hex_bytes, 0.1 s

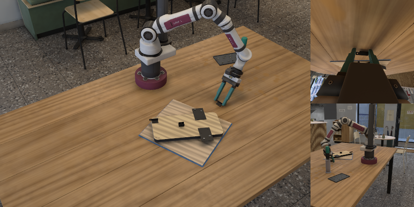R 314 1031 1212, -41 83 -37, 66 -1 -75, 39. Camera 1045, 0 65 76, 100 0 0

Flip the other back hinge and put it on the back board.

7FF7F78028048E3802880
